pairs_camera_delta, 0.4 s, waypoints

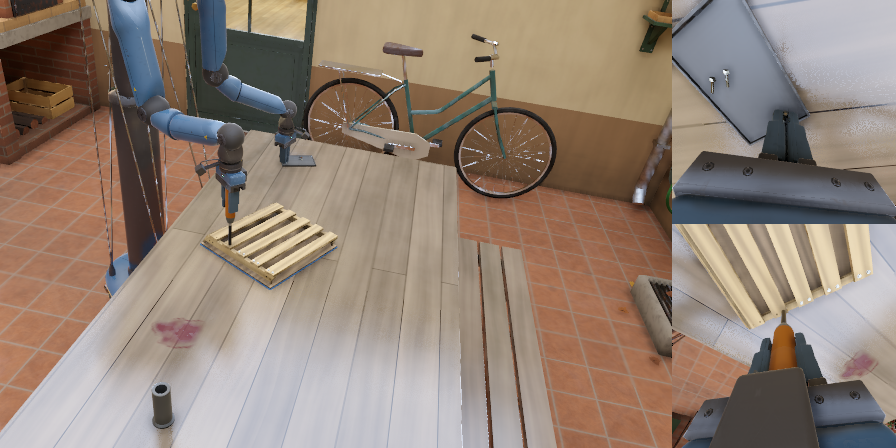R -316 -55 1633, -11 84 53, 60 49 -64, 30. L -221 -276 2334, -11 83 54, -47 43 -77, 7. Base. Camera 1065, 12 -84 -54

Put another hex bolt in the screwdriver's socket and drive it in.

R: position x=+0 y=+5 z=+3 rotation rx=+0.0 ry=-0.1 rz=+0.1 grip=-29 | L: position x=+4 y=-1 z=+3 rotation rx=-0.9 ry=+6.6 rz=+4.2 grip=+1 | base forward=+0 left=+0 turn_left=+0.0
